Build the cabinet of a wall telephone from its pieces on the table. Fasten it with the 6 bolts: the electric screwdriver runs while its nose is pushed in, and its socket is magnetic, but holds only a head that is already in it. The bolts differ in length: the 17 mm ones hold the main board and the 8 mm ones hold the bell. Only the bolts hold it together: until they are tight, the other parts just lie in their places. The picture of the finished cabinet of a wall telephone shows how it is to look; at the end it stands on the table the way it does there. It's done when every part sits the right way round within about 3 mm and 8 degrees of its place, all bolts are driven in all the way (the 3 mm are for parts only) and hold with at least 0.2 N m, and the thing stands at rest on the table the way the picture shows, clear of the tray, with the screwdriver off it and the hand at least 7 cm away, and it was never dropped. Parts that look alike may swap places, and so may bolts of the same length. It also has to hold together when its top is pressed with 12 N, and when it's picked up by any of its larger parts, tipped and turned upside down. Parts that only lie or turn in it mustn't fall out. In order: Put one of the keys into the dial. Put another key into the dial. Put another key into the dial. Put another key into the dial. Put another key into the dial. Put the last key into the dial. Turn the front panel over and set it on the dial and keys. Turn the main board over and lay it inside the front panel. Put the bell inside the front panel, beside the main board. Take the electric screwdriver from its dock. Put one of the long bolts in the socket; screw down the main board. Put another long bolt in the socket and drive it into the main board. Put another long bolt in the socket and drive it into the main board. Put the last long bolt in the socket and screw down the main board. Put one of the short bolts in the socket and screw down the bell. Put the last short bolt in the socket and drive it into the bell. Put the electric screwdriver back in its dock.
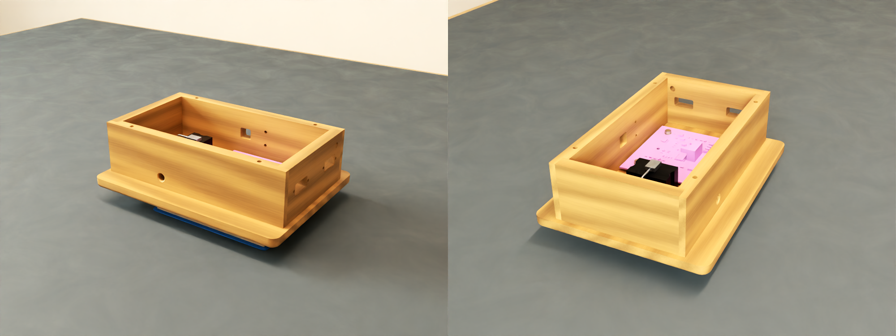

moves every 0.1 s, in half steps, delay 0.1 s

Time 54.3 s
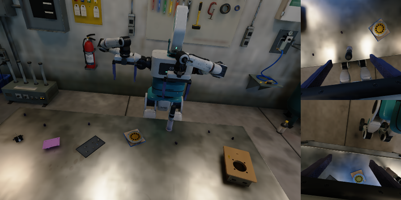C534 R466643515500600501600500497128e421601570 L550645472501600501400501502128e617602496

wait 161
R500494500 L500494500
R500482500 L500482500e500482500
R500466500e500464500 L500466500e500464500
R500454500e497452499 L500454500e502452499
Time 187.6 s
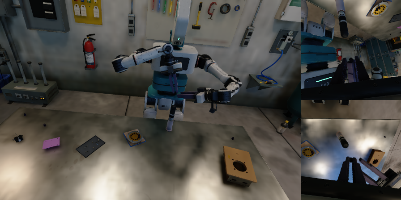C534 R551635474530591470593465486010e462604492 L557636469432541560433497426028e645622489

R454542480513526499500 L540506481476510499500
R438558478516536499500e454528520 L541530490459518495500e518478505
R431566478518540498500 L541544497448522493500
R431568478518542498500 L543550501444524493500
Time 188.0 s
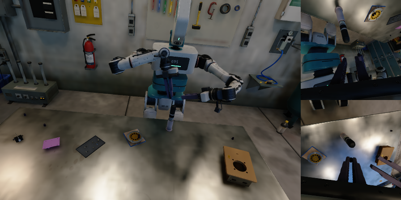C534 R541644470525593473588467466010e456609495 L564638466437553556428485433028e647618490

R430570476519542500500 L545550500444528493500
R426570474520542501500 L547552499447528491500
R425570472518542503500 L546552497449530490500
R425570472515542502500 L546550497449532487500
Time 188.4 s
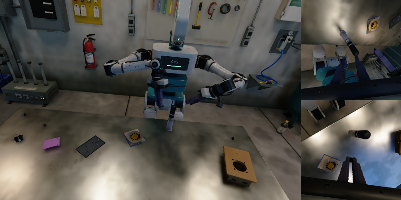C534 R524661464517597481569474433010e444619503 L575651465451579538414465463028e657617495

R426570474514544503500 L544546498453534485500
R426570474514544503500e477516524 L544546498453534482500e530492524
R428568473513544506500 L543546496455536481500
R427568471513544506500 L546544497457536478500
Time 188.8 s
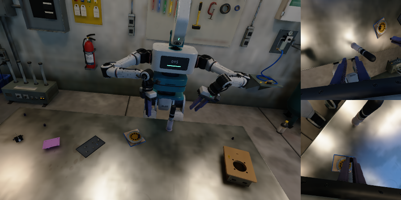C534 R507677458510599488543485411010e439623508 L585661465468594516405468500028e664616501

R428568470513544506500 L547544496459536476500
R427564468512544507500 L546540494459538476500
R435562473509540506500 L540536496465534479500
R445562481508532505500 L532528498473526484500
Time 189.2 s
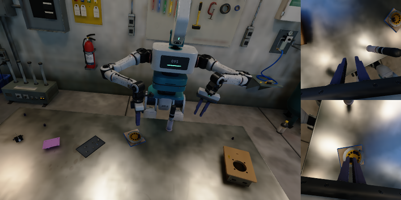C534 R493690453504600495516495401010e439627509 L593669464484599494406487531028e669617505

R461556487505522504500 L519518500482516487500
R481548493502512503500 L507508500
R495532496
R501512497 L500500500500500500500
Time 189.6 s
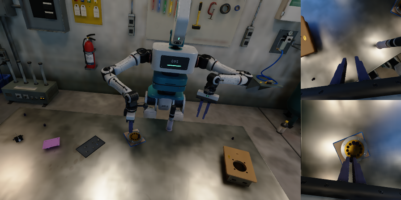C534 R484703450500600500497500400010e440632510 L598673463491598482410500544028e671618508

hold
hold
R500500500
hold
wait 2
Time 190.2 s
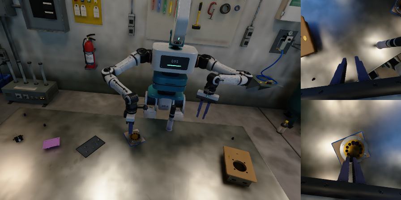C534 R484704449500600499498499400010e440632510 L598673463491598482410500544028e671618508

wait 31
R500502500
R503506501
R504510500
R503512501
R500512500
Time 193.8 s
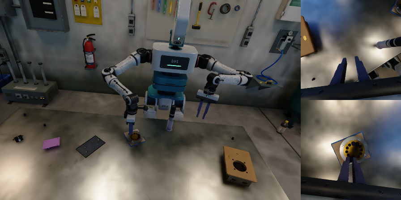C534 R485705449500600500498500400010e441632510 L598673463491598482410500544028e671618508

R500512500
R502508499
R502506499
R500506500
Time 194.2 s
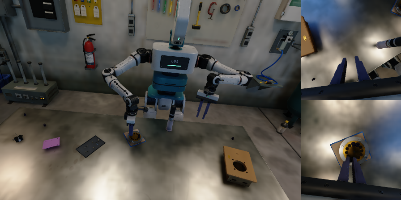C534 R485708449500600499498499400010e441634510 L598673463491598482410500544028e671618508

R500508500
R500508500
R501510502
R501512502e500496500
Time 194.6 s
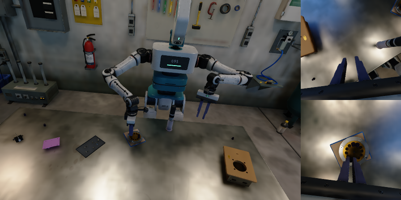C534 R485708449500600499498499400010e441634509 L598673464491598481410500544028e671618508

hold
hold
hold
hold
hold
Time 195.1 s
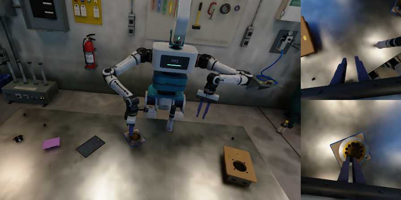C534 R485708449500600499498499400010e441633509 L598673464491598481410500544028e671618508

hold
R500510500
R500506500
R500504500
R499504498
R501504497
hold
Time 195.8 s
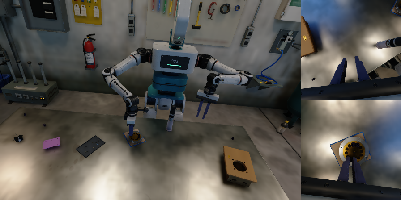C534 R485708449500600500498500400010e441633509 L598673464491598481410500544028e671618508

R503504498
R504504500
R504504502
R502500503
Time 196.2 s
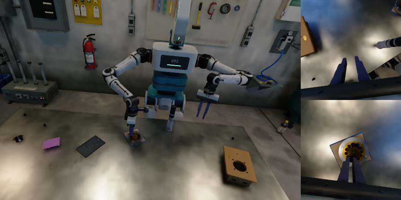C534 R486708449500600500498500400010e442633509 L598673464491598481410500544028e671617508

hold
R499500503
R498500504
R497500502
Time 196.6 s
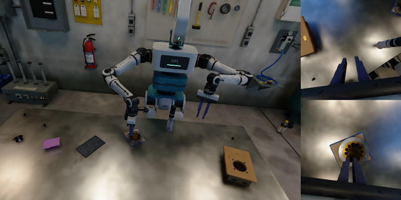C534 R486708449500600499498499400010e441633509 L598673463491598482410500544028e671617508

R496500500
R494500499
R495498496
R497498495
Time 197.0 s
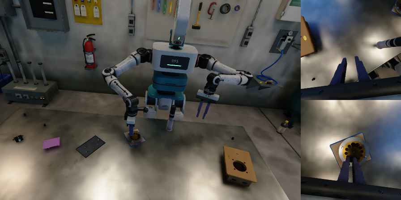C534 R486708449501600500498500400010e441633509 L598673464491598481410500544028e671617508

R498500497
R499500498
R500504500
R498506501
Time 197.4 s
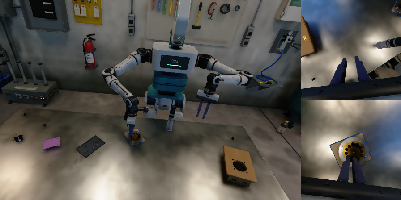C534 R486709449500600500498500400010e441633509 L598673464491598482410500544028e671617508

R498506501
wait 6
R500500500
R498500501500500500514
R498500501500500500505
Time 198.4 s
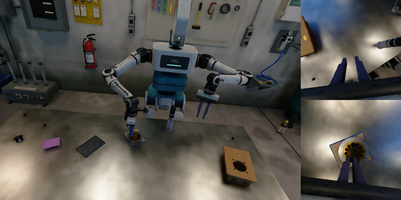C534 R486709449501600499498499400010e441633509 L598673463491598482410500544028e671617508

hold
hold
hold
R502498499
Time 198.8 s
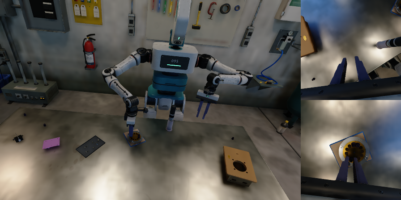C534 R485709450501600499498499400015e441633510 L598673464491598482410500544028e671617508

R502494499
R503478498
R503466498
R502464499
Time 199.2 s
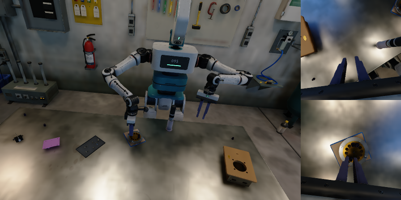C534 R486706449501600499498499400015e441633509 L598673463491598482410500544028e671617508

R500470500
R500484500
hold
R500500500
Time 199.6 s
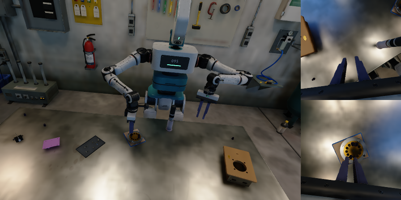C534 R486701449500600499498499400015e441631509 L598673463491598482410500544028e671617508

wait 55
L500500500500500500506
L509496499
L525488498502500499500
L548498490504498500500
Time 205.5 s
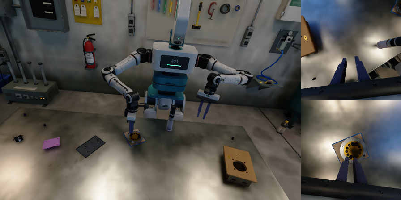C534 R486701449501600499498499400015e441631509 L599673463492598482410501544028e672617509

L570520479508496497500
L584538472510496496500
L589544472508496495500
L587546473507496496500
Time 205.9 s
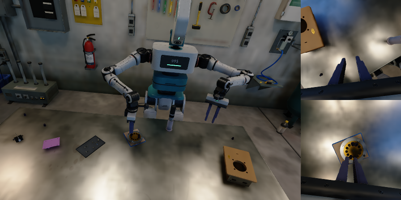C534 R486701449501600499498499400015e441631509 L615678459494599487409500542034e677618515

L586548476507496496500
L587546473507496496500e509502513
L586542471507496496500
L583536471507496496500
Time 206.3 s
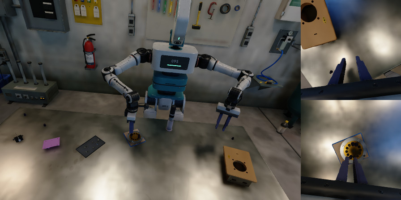C534 R486701449500600499498499400015e440631509 L634688453497600493408500539034e679620519

L585538474508496495500
L579542475507496496500
L571548478505498497500
L550548485502498496500
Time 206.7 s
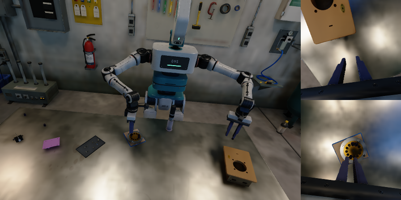C534 R486701449500600499498499400015e440631509 L652697447499600499407499537034e679622518

L523544492
L505530497
hold
hold
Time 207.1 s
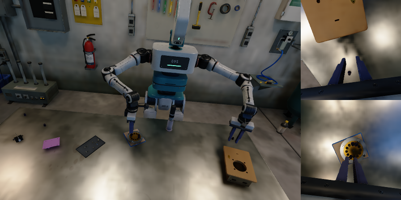C534 R486701449500600499498499400015e440631509 L657705445500600500407500536034e677625517

hold
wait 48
L503500501500498500488
L508502509500482500500
L513504520500464500500e510492515
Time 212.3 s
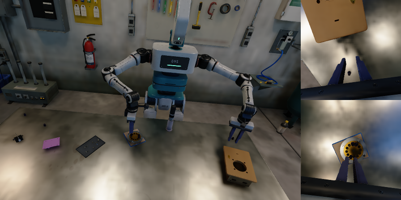C534 R486701449500600499498499400015e440631509 L657705445501600500407501536034e677625517

L518508529500450500500
L522510534500442500500
L527508535500440500500
L527502535501442502500
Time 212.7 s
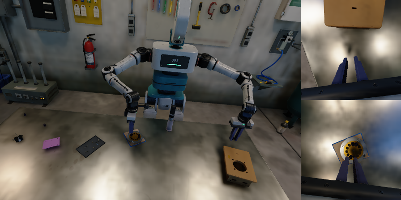C534 R486701449500600499498499400015e441630509 L661706452501600500400501496022e681623524

L524500534501444502500
L520504532500446500500
L514514522500462500500
L508522512500478500500
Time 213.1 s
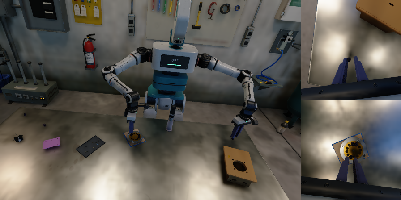C534 R486701449501600499498499400015e441630509 L666707459500600500410500456022e685622530

L503526505
L501522502
L500514500
L499506498500500500478
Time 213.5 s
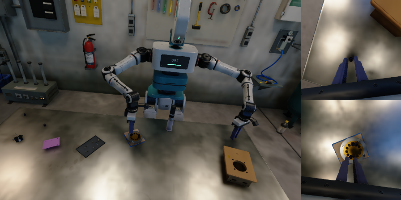C534 R486701449500600499498499400015e441630509 L667712460500600500413500450022e684624530

hold
hold
L500500500
hold
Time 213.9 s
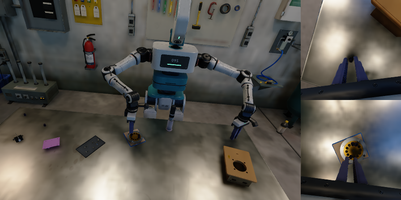C534 R486701449500600499498499400015e441630509 L667712460500600500413500450019e684624530

hold
hold
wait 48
L500492500
L500474500
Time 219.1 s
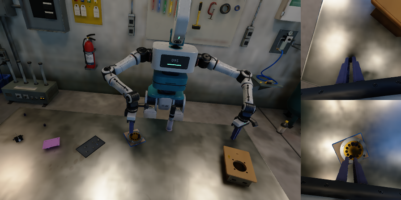C534 R486701449500600499498499400015e441630509 L667712460500600500413500450010e684624530

R500494500 L500452500
R501478502 L498432501
R503460501 L499420498
R500448500 L499422498503500501500
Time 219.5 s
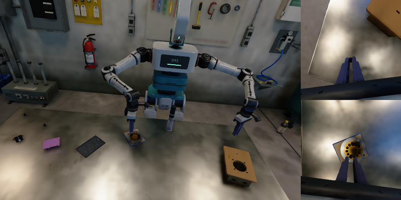C534 R486696449501600499498499400015e440628509 L667698460500600500413500450010e686620532

R499448498 L500434500
R499456498 L501450502
R500470500 L501468502
R500484500 L499486503
